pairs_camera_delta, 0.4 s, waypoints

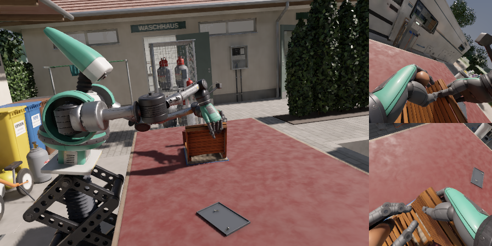R 143 32 1206, 6 75 65, 52 54 -67, 0, tips 29 48 123, 19 69 123, 3 51 127, -12 53 120, -28 102 103. L 161 -9 1249, -5 47 -88, -99 7 9, 21, tips 15 -27 125, 21 -62 126, 4 -63 125, -13 -63 121, -28 -66 109. Base. Camera 481, -9 -97 -22

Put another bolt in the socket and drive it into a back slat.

R: position x=+0 y=+0 z=+0 rotation rx=-0.7 ry=-0.2 rz=-0.4 thumb thumb_x=-6 thumb_y=+40 thumb_z=-25 index index_x=+2 index_y=-14 index_z=-2 middle middle_x=+2 middle_y=-15 middle_z=-9 ring ring_x=+0 ring_y=-1 ring_z=-1 little little_x=+0 little_y=+0 little_z=+0 | L: position x=+0 y=+2 z=-1 rotation rx=-0.1 ry=+0.0 rz=+0.4 grip=-13 thumb thumb_x=+1 thumb_y=-4 thumb_z=-1 index index_x=+0 index_y=+0 index_z=-1 middle middle_x=+0 middle_y=+0 middle_z=+0 ring ring_x=+0 ring_y=+0 ring_z=+0 little little_x=+0 little_y=+2 little_z=+0 | base forward=+0 left=+0 turn_left=+0.0
